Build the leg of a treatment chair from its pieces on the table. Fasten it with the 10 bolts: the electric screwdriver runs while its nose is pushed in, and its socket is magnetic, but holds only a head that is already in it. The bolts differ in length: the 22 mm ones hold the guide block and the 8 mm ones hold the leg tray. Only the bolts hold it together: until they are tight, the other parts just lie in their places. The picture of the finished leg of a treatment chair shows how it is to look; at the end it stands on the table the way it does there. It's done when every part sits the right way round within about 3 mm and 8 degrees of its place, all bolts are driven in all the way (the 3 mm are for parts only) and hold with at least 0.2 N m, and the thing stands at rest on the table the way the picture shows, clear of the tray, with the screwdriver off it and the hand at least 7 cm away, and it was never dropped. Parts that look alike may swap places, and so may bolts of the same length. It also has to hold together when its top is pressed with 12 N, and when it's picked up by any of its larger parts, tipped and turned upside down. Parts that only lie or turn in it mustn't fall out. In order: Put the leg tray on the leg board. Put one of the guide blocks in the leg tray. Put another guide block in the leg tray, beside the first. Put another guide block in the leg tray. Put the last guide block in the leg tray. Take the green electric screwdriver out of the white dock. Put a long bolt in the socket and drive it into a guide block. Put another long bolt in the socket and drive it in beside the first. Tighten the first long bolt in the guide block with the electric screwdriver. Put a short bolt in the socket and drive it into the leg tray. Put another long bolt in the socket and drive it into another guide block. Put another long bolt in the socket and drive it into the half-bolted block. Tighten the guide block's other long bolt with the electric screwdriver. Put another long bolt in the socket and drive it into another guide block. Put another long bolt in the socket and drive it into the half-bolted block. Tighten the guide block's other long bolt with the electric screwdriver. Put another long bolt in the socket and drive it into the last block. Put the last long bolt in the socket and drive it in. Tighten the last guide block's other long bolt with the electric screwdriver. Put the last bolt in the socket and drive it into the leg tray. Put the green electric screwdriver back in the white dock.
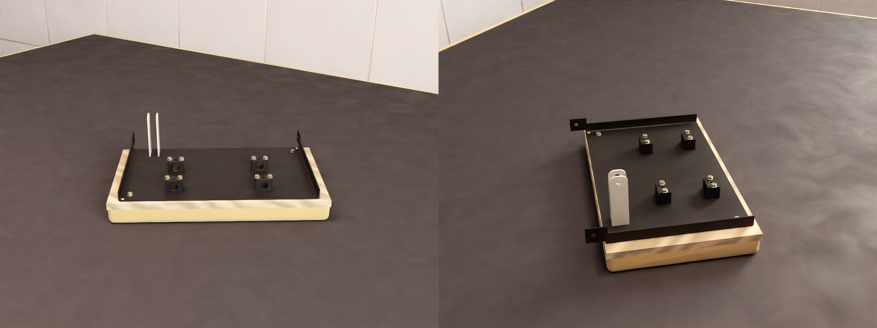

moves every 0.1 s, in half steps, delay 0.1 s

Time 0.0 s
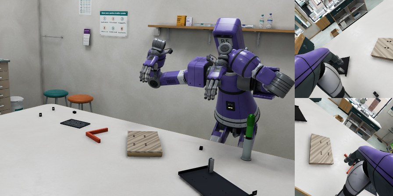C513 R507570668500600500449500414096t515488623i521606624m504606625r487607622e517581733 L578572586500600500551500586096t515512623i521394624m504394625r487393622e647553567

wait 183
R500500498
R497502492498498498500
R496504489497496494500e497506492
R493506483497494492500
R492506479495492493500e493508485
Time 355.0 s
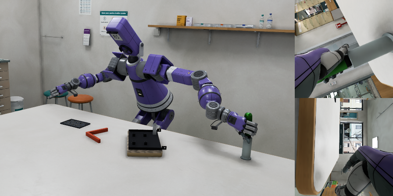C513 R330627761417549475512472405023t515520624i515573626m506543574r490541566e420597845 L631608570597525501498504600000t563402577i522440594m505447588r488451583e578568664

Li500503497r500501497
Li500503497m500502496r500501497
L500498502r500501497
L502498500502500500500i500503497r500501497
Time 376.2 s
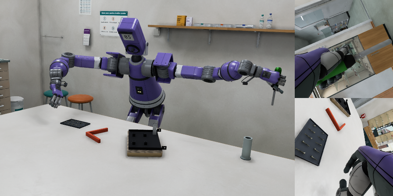C513 R369618659468590470565498424009t517528606i518561607m506543573r490541566e363559762 L687564644590527535465496593000t564404579i521460583m505465576r489467571e601566712

R561510465509498492500m500500497r500500497
R553504469507500493500t500500501i499506503m500500502r500500503
R543516478505500495500t499498503
R532522484503500495500
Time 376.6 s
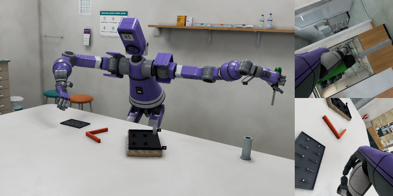C513 R384620650473593476566499424001t518534604i519557606m507543572r490540565e368556748 L687563644590527535464496593000t564404579i521460583m505465576r489467571e601566712

R519526491m500501502
R510524496
R502514500
R500508502
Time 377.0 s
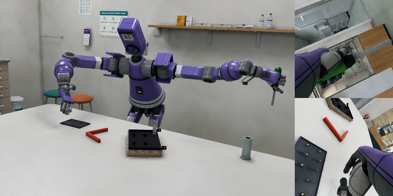C513 R387625648475594477566499425005t517532606i518561608m507544574r490541566e369558746 L687563644590527535464496593000t564404579i521460583m505465576r489467571e601566712

hold
hold
hold
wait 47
R499498496500506500500e505488495
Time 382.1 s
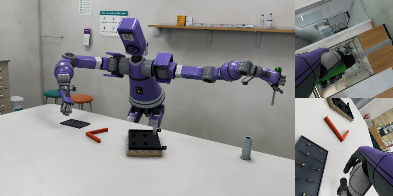C513 R387625649475594477566499425005t517532606i518561608m507544574r490541566e369558746 L687563644590527535464496593000t564404579i521460583m505465576r489467571e601566712

R499496492502516498500t501501500 Le500502500
R496494487501532496500e511476484
R493498483503550495500t500501500e514482477
R493486471501564494500
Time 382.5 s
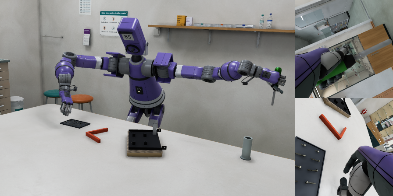C513 R386624647473595482553499415004t518533606i518561608m507544574r490541566e371554743 L687564644590527535465496593000t564404579i521460583m505465576r489467571e601566712

R491498473503568491500
R491494471501572492500
R492498475501572492500i500499500
R494500477498574490500e533496454
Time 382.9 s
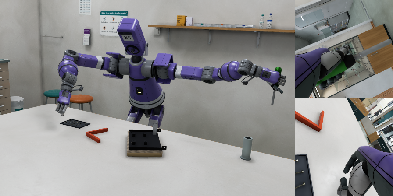C513 R385623642474596497507498400004t517533606i518561608m507544574r490541566e376553735 L687563644590527535465497593000t564404579i521460583m505465576r489467571e600566712

R497500480496572490500
R500500486497572492500
R505504493497572492500 Lr500498494
R510502498495572493500e540500459
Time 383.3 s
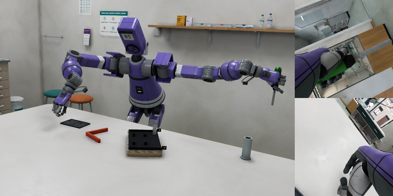C513 R384623639481598506458498409004t517534606i518560608m507544574r490541566e383554726 L687563644590526535464496593000t564404579i521460583m505465576r489467571e601565712

R513502504493572495500 Lm500499494e499506496
R516502511493570495500
R523506516493572495500e541506465
R526506522491572497500 Lr499498494
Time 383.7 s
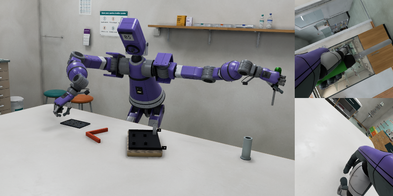C513 R388624640490599509419497441004t517534606i518560608m507544574r490541566e390554719 L687564644590527535465496593000t564404579i521460582m506465575r490467571e601566712

R529510528491570497500
R532512531491570497500
R532510535492570499500e534512476
R538516542494570501500 Le500502500
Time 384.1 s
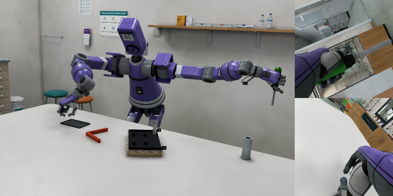C513 R394626645495600506401496487004t517534606i518560608m507544574r490541566e397557713 L687563644590527535464496593000t564404579i521460582m506465575r489468570e601565712

R540518546492572501500e535510478
R540528544494564501500 Lr499498494e499508496
R537522536494552503500e522514486
R528530532498536502500
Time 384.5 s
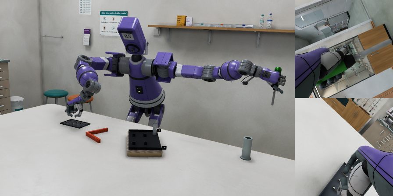C513 R402630654496600502406496535004t517534606i518560608m507544574r490541566e402561710 L687564644590527535464496593000t564404579i521460582m506465575r489468570e601566712

R517514515498518500500 Lm500499494
R508514509
hold
Li500501495
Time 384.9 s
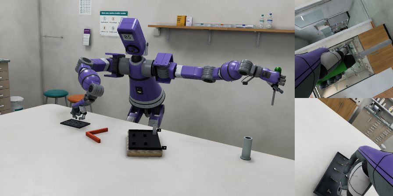C513 R405633657495600501411495546004t517534606i518560608m507544574r490541566e403562709 L687563644590527535464497593000t564404579i521460582m506465575r489468570e601566712

hold
hold
hold
Lm500499494
hold
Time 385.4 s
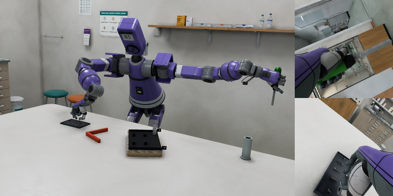C513 R405633657496600502411495545004t517534606i518560608m507544574r490541566e403562709 L687563644590527535465496593000t564404579i521461582m506466575r489468570e601566712

Li500501495
Lm500499494
hold
Li501501494m500499493
hold
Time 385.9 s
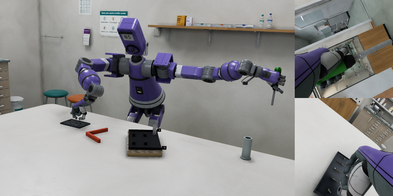C513 R405633657496600502411495545004t517534606i518560608m507544574r490541566e403562709 L687563644590527535464496593000t563403579i521462582m506466574r489468570e601566712

Lr499498494
hold
hold
hold
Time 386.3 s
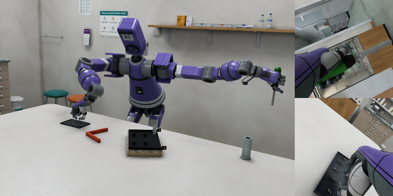C513 R405633657496600502411495545004t517534606i518560608m507544574r490541566e403562709 L687563644590527535464497593000t563403578i522462581m506467573r489469569e601566712

hold
Lm500498493
hold
hold
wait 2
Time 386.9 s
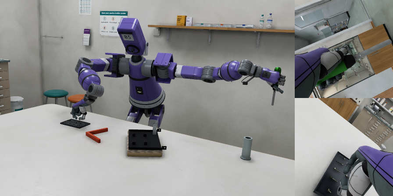C513 R405633657496600502411495545004t517534606i518560608m507544574r490541566e403562709 L687563644590527535464497593000t563403578i522462581m506467573r489469569e601566712

R500500500500502500500 Lr499498494
Lm500498494
hold
hold
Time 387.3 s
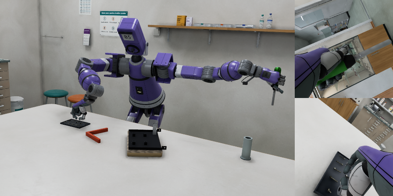C513 R405633657496600502411495546004t517534606i518560608m507544574r490541566e403562709 L687563644590527535465497593000t563403578i522462581m505467572r489469569e601566712

Lm500498494
hold
hold
Lm500498494r500498494
hold
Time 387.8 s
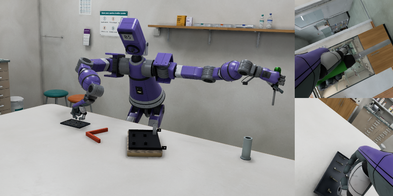C513 R405633657496600502411495546004t517534606i518560608m507544574r490541566e403562709 L687563644590527535464497593000t563403578i522462581m505468572r489469569e601566712

Li500500494m500498494
Lr499497494
Lm500498494
hold
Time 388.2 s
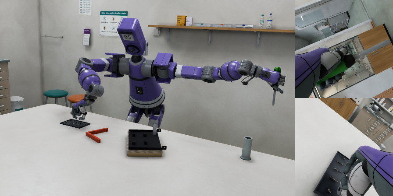C513 R405633657496600502411495546004t517534606i518560608m507544574r490541566e403562709 L687563644590527535464497593000t563403578i521463580m505468571r490470568e601566712

Lm500498494
hold
Li500500495
hold
Lm500498494
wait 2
Lr499497494
R500504498
R497516492
R496526489
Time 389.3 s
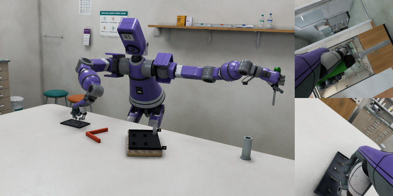C513 R405634656496600502411495546004t517534606i518560608m507544574r490541566e403563709 L687563644590527535464497593000t563403578i521463580m505468571r490470568e601566712

R496532489
R496530490
R497524496
R500516498
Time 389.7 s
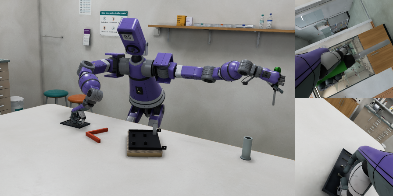C513 R404640654496600502411495546004t517534606i518560608m507544574r490541566e406567708 L687563644590527535465496593000t563403578i521463580m505468571r490470568e601566712

R500512500
R500508500
hold
hold
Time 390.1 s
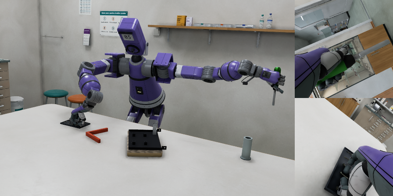C513 R404642654496600501411495546003t517534606i518560608m507544574r490541566e406568707 L687563644590527535464497593000t563403578i521463580m505468571r490470568e601566712

hold
hold
Rt501499501i500501500
hold
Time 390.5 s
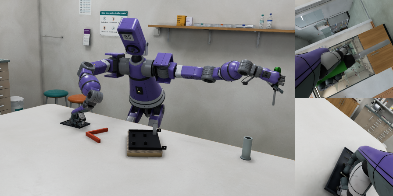C513 R404642654496600501411495546003t517534606i518560608m507544574r490541566e406568707 L687563644590527535464497593000t563403578i521463580m505468571r490470568e601566712

hold
hold
hold
hold
R498504500
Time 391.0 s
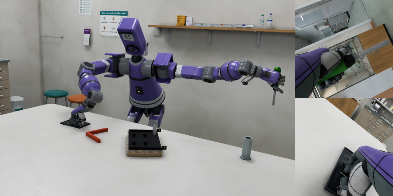C513 R404642654496600501411496546004t517534606i518561607m507544574r490541566e406568708 L687563644590527535465497593000t563403578i521463580m505468571r490470568e601566712

Rt500502499i500497499m500500499r500500499
Rt501505498i501495498m500500497r500500497
Rt501506498i501495498
Ri501496499m500500497r500500497
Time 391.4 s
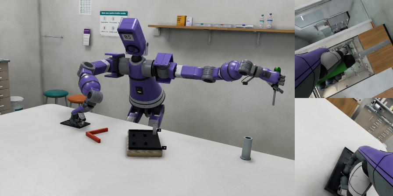C513 R404642654496600501411496546000t518537604i519557606m507544572r490541564e406568708 L687563644590527535465496593000t563403578i521463580m505468571r490470568e601566712

R500502500m500500497r500500497
R500502500t500501500i500499500m500500497r500500497
R500504502t500502500i500498500m500500497r500500497
Rt500503500m500500497r500500497
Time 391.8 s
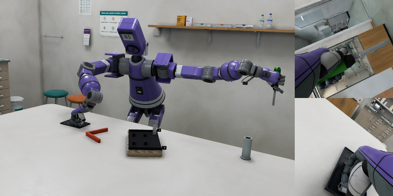C513 R404642654496600501411495546000t518540604i519555605m507544568r490541561e406568708 L687563644590527535465497593000t563403578i521463580m505468571r490470568e601566712

Ri500497500m500500497
Rt500503499m500500497r500501498
Rt500504499m500500497r500501498
Ri500497499m500501498
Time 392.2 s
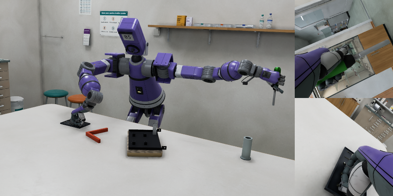C513 R404642654495600501411495546000t518540604i519554606m507544564r490541558e406568708 L687563644590527535464497593000t563403578i521463580m505468571r490470568e601566712

Rr500501499
Ri501496499
Rr499501499
hold
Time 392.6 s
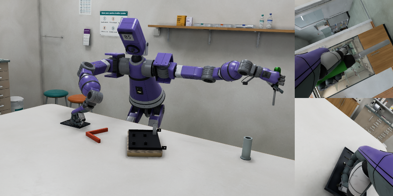C513 R404642654495600501411495546000t518541605i519554606m507545563r490542556e406568708 L687563644590527535464497593000t563403578i521463580m505468571r490470568e601566712

hold
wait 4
Ri500497499
R500504500t500502499i500498499
R500502500
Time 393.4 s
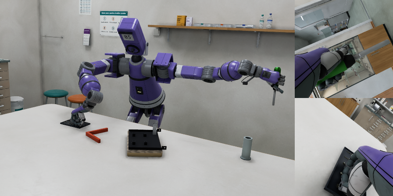C513 R404642655495600501411495546000t518541605i519554606m507545563r489543556e406568708 L687563644590527535464497593000t563403578i521463580m505468571r490470568e601566712

R500498500t500501500i500499500m500500501r501500501
R500494500r501500502
R500488500t499500500i499500500m500499502r500499502
R498484500t500501500i500499500m500499503r500499503
